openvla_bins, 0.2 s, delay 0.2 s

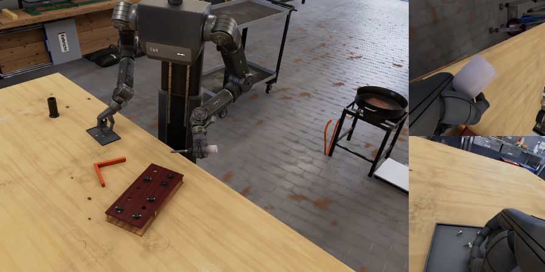R -452 -19 1729, 3 97 24, -96 9 -26, 0, tips 15 33 90, 16 44 92, 6 37 59, -8 34 52, -18 33 47. L -15 80 1515, -18 45 -87, -33 -87 -38, 0, tips 29 -53 87, 16 -30 59, 5 -29 59, -8 -25 55, -18 -25 53. Base. Camera 1787, 8 -82 -57

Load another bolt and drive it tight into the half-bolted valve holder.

133 128 124 128 123 124 0 128 129 128 128 128 128 128 128 128 128 128 128 128 128 128 127 129 130 129 128 128 0 128 128 128 128 128 128 128 128 128 128 128 128 128 128 128 128 128 128
